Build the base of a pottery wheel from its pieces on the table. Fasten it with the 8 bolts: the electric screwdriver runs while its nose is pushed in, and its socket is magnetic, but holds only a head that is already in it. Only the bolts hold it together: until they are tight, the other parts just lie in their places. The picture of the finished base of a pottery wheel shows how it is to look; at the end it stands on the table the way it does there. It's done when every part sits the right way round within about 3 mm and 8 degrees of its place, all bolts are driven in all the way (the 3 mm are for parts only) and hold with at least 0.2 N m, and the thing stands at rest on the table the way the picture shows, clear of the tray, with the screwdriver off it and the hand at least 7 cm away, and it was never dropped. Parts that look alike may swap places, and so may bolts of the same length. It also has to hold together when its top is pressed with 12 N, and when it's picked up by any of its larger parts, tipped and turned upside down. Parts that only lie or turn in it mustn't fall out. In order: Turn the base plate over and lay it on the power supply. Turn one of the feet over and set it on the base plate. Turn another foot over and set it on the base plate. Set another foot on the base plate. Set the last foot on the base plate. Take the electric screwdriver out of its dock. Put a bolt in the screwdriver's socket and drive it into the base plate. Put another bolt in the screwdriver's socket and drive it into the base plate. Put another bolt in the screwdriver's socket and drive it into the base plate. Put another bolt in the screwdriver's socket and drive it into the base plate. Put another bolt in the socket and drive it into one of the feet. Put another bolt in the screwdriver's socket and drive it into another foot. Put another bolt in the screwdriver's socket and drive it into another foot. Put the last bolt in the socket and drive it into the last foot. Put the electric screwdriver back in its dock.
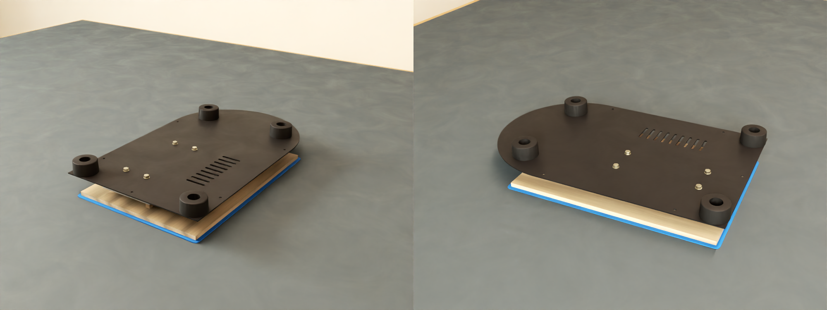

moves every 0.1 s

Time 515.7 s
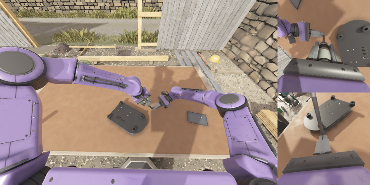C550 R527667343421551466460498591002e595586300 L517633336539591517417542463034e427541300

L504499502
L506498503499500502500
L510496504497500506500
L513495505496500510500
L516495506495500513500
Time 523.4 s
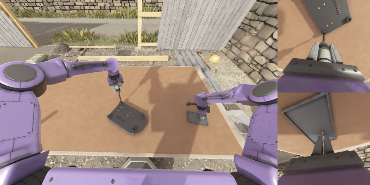C550 R626679332537592485535501594010e605560292 L466636364501600500406501467034e416552302

hold
hold
hold
hold
hold
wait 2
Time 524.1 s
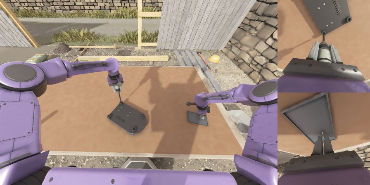C550 R626679332537592486535500594010e605560292 L466636364501600500406501467034e416552302

hold
hold
hold
hold
hold
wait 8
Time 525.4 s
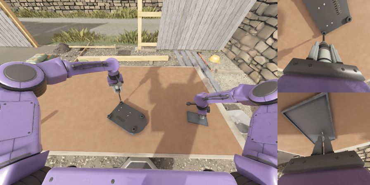C550 R626679332537592486535500594010e605560292 L466636364501600500406501467034e416552302

hold
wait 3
R499500500500501500500
R499501500500502500500
R499503500
R499504499500502499500
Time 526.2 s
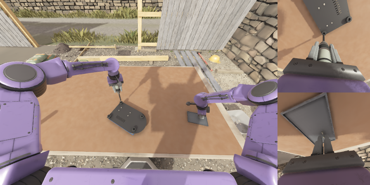C550 R626680332537592485536500593010e604560293 L466636364501600500406501467034e416552302

R499505499500502500500
R499505500
R499505500500501500500
R499505499
hold
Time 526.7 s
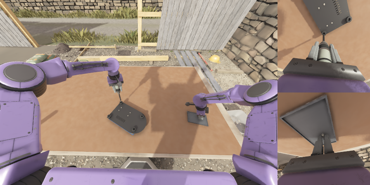C550 R625682332537592484538500592010e603562294 L466636364501600500406501467034e416552302

hold
hold
R500501500500500500490
hold
hold
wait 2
